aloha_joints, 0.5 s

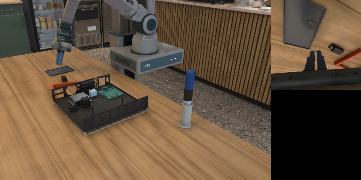R joints 91 49 -49 116 84 56 48, -192 -430 834, 17 -37 -92, 89 45 -2, 6. Torso joints 501. Base. Camera 1146 -868 1304, -72 54 -43, 59 81 0
[1.593, 0.864, -0.862, 2.021, 1.467, 0.977, 0.838, 0.06, 0.501, 0.000, 0.000, 0.000]

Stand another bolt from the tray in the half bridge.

[1.230, 0.935, -0.996, 1.954, 1.050, 0.872, 1.009, 0.00, 0.501, 0.000, 0.000, 0.000]
